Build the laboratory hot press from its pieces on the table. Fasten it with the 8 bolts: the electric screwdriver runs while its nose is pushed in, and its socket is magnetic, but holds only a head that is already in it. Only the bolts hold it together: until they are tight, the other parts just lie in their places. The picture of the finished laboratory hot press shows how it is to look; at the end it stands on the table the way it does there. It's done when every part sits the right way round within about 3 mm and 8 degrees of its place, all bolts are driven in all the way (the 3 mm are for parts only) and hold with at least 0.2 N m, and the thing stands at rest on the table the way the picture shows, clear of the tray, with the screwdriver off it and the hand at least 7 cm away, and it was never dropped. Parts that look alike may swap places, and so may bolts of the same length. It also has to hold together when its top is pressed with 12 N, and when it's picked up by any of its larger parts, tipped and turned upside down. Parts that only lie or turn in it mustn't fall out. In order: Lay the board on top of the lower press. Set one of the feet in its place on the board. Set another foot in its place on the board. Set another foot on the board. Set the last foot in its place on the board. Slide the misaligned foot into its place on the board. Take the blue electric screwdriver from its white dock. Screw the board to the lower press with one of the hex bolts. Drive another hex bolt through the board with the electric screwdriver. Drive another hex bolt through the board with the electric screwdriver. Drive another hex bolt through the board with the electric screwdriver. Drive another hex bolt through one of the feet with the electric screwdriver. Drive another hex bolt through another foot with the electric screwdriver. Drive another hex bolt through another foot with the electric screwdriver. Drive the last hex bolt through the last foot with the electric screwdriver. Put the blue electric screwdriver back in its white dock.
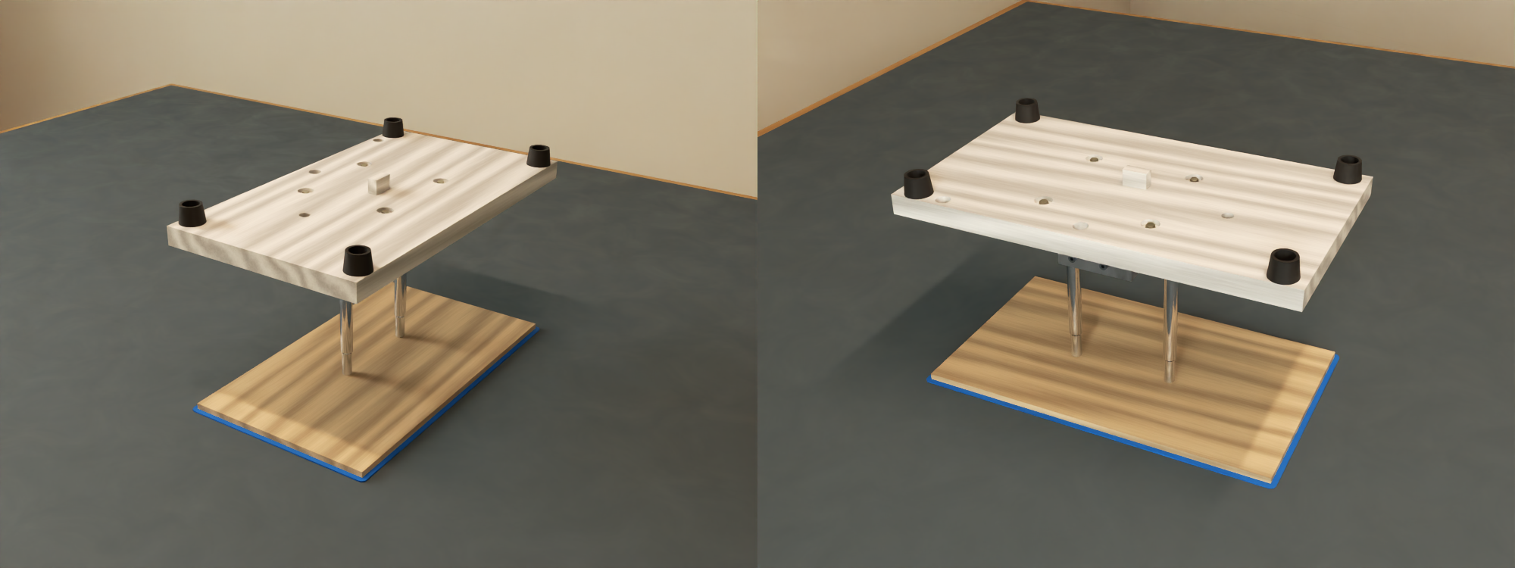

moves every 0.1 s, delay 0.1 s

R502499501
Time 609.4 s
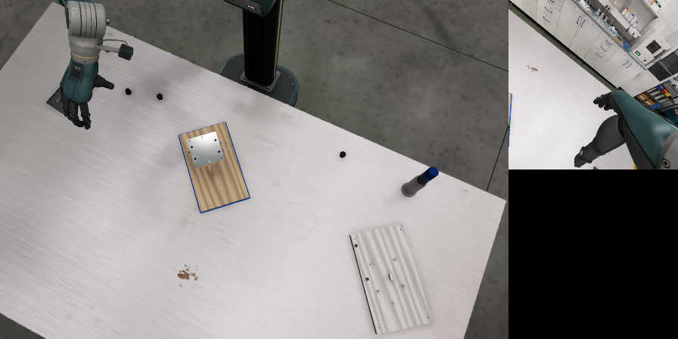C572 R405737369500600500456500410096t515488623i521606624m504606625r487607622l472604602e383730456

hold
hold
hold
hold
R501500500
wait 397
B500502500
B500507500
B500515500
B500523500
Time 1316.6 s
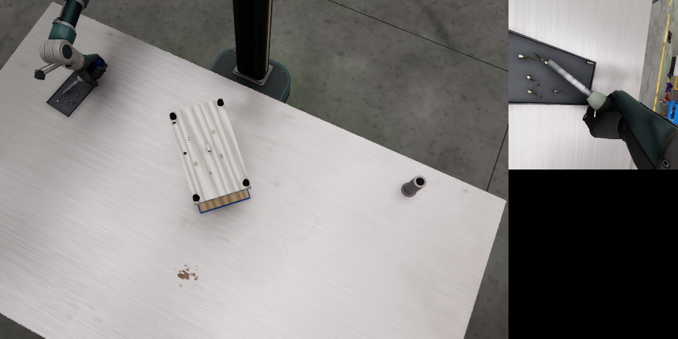C572 R373820429552579466476552582000t535564602i520538568m506536568r491533563l478531560e376766504

R494500500500498499500r499509492
R496499500
R497499501500499500500
hold
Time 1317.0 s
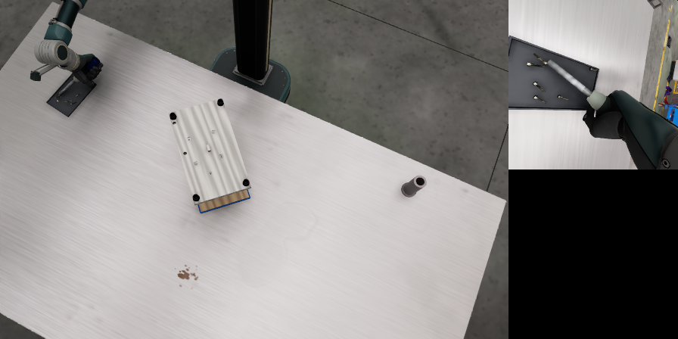C572 R370820429553578467474552581000t535564602i520538568m506536568r491533563l478531560e376765504

hold
R501499500
Rm499508492
Ri500507490r498509492
hold
Rl499510488
hold
hold
Rm500508493r499509492
hold
hold
hold
hold
Rr500509492
Ri501507490l500510487
hold
hold
hold
hold
hold
hold
hold
Rr499509492
hold
hold
hold
hold
hold
Rm500508492
hold
Rr498509492
hold
hold
hold
Rm500508493
hold
hold
Rr499509492
hold
hold
hold
Rr500509492
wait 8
Rr499509491
hold
hold
hold
Rr498509492
hold
hold
hold
Rr499509492
hold
Ri500507490
hold
hold
hold
hold
hold
hold
Ri501507490
Rr500509492
hold
Rl499510488
hold
Rr499509492
hold
hold
hold
hold
hold
Rl500510488
hold
hold
hold
hold
Rm499508493r498509492
hold
hold
Rr499509492
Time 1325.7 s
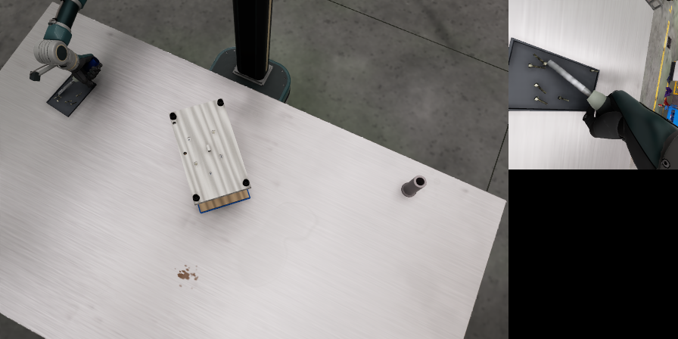C572 R370820429552578467474552581000t535564602i520538568m505536568r491533563l478531560e375765504

hold
hold
hold
hold
Rm500508492
hold
hold
hold
hold
Rl500510487
Rr500509492
hold
Rm500508493
hold
Rr499509492
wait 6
Rl499510487
hold
hold
Rr498509492
R502496500500499499500e498496499
R503491499499497499500i500507491e494490500
R501488495495493497500
R497489492491487496500
R494491487487482495500r499509492
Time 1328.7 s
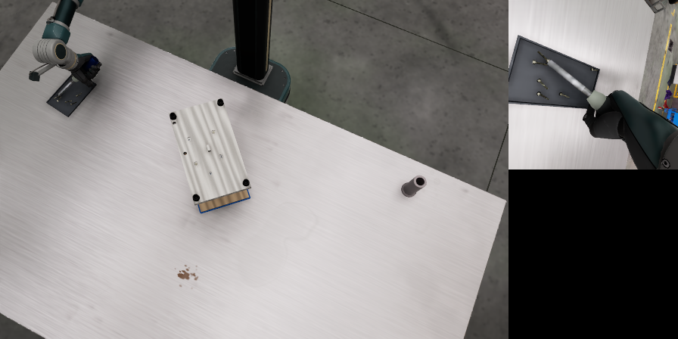C572 R370817428557575467470556577000t535564602i520538568m505536568r490533563l478531560e374762504

R492491484484477496500
R491492482482474496500i501507490
R489492483480471497500
R487493484479469499500e497494492
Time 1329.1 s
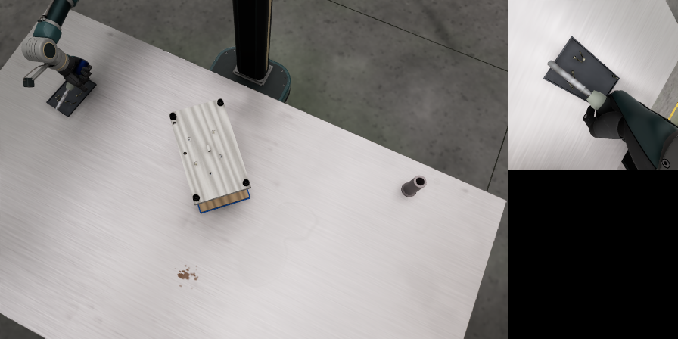C572 R367814421573563473453574548000t535564602i520538568m505536568r490533563l478531560e373761500

R485492484478468501500
R484493485477467503500r500509492
R484494486476466505500
R483496487477466507500
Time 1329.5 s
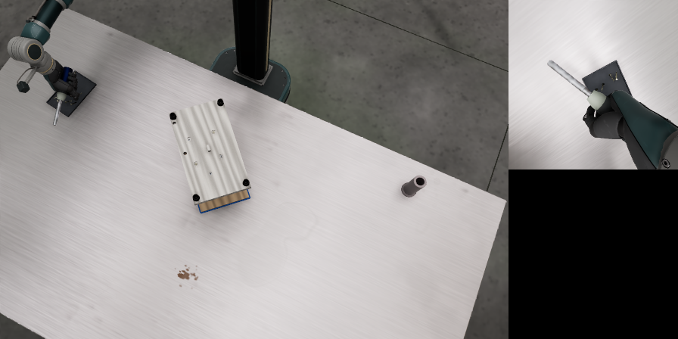C572 R361812415581558491442581497000t535564602i520538568m505536568r491533563l478531560e372759496

R482498488477466509500
R481500489477466511500
R481501491478466513500m500507492
R480501491479466515500
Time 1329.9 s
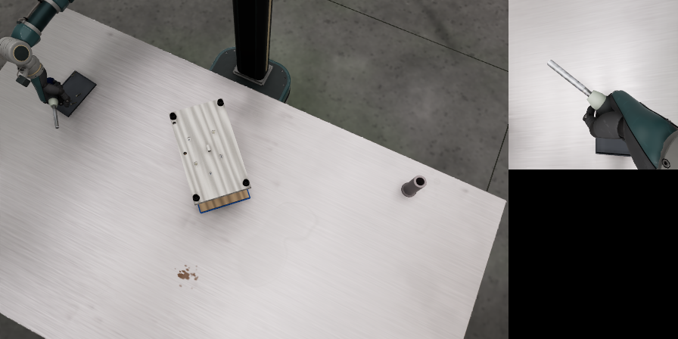C572 R352812411573568509448564444000t535564602i520538568m505536568r491533563l478531560e373758491

R478501491480467516500
R477502490480467518500r499509491
R477504490481467520500
R477504491482468522500
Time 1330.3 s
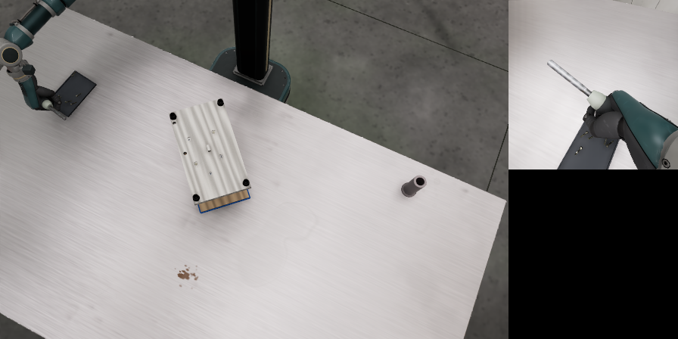C572 R341814407548586517473534410000t535564602i520538568m506536567r491533563l478531560e374756485

R476505492483468523500r498509492l500511488
R476504492484469524500
R477504490485469525500m500508493
R478503490487470526500i501506489
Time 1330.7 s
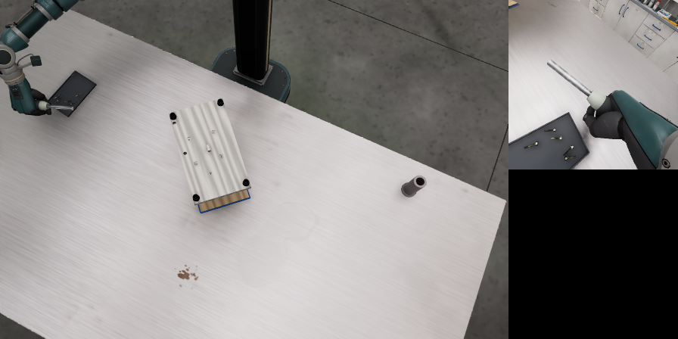C572 R329817403511599509510508401000t535564602i520538568m506536567r490533563l478531560e375755479

R479504491488471526500
R481503492490475525500
R485502494493479521500
R490500496495484517500r499509492
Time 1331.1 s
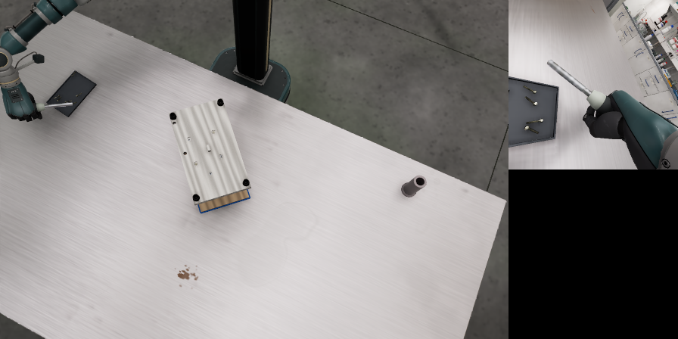C572 R318819398476597491546503411000t535564602i520538568m506536568r490533563l478531560e376753474

R495499497496489512500
R499499499498493507500
R501498500499497503500l499510488
R503497501
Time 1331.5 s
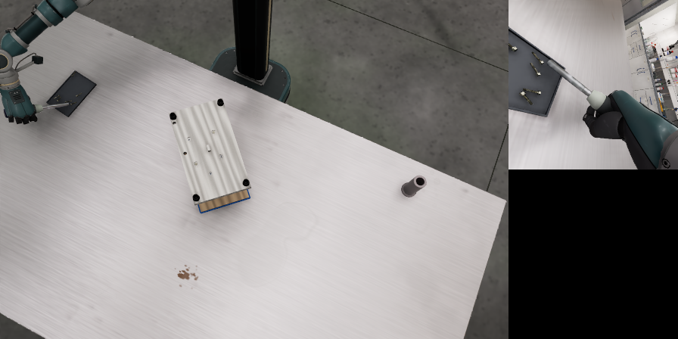C572 R315820396464592483558508419000t535564602i520538568m506536567r491533563l478531560e377753473

Ri500507489
hold
hold
hold
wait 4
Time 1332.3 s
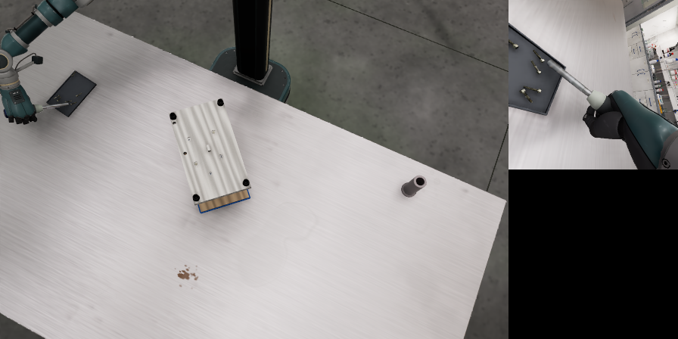C572 R315820396463591482558507419000t535564602i520538568m505536568r491533563l478531560e377753473

hold
hold
hold
hold
Rr500509492
hold
hold
Rr499509492
hold
hold
hold
Rm499508493
hold
hold
hold
hold
hold
Rr498509492
hold
hold
Rm500508492
Ri501507490r499509492
hold
hold
Rm500508493
hold
Rl500511488
hold
hold
hold
hold
hold
Rr500509492
hold
hold
Rl499510487
hold
Ri501506489r499509492
hold
hold
hold
Rr498509492
hold
Ri500507489
hold
hold
Rm500508492
hold
hold
hold
hold
Rr499509492
hold
hold
hold
hold
hold
Rr500509491
Rl500510488
hold
Rr499509492
Rm500508493
hold
hold
hold
hold
hold
hold
hold
hold
Rr498509492
hold
hold
hold
Ri501507490
Rr499509492l499510488
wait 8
Rm499508493
hold
R503499502
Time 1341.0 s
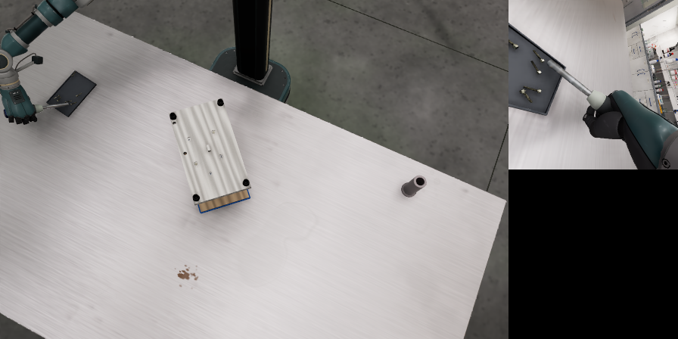C572 R315820396463591482558507419000t535564602i520538568m505536568r491533563l478531560e377753473

R504502503
R504505504r500509492
R503505504500500501500
R504503502
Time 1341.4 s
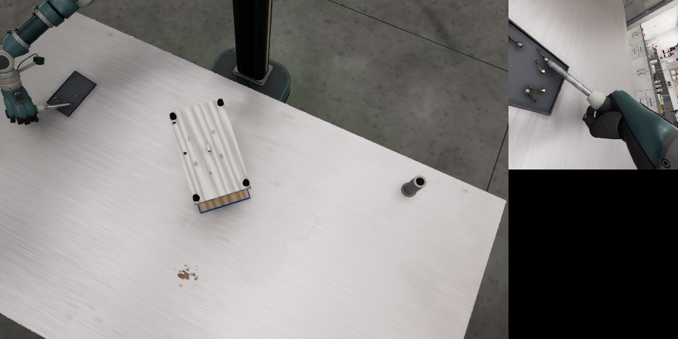C572 R315822397463591482558508419000t535564602i520538568m505536568r491533563l478531560e377754473

R505500502r499509492l500511488
R505499502500499500500m500508492
R505499503
R506499501500499501500
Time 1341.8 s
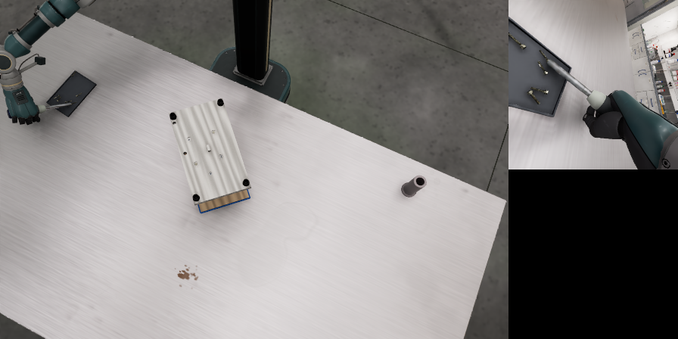C572 R316822397464592482558508419000t535564602i520538568m505536567r491533563l478532560e377755474

R507498500500498501500
R508498498499497501500
R510499497499497501500
R510499500499497501500
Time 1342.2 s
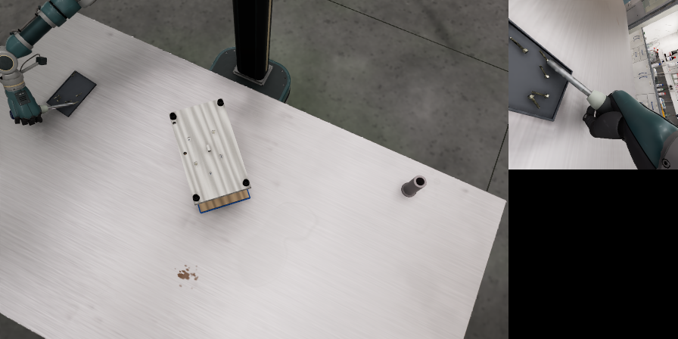C572 R319822396464591481561508421000t535564602i520538568m505536567r491533563l478532560e377756475

R510499504500497501500m500508493l499510488
R509499507
R508499509499499501500
R508499511r498509492
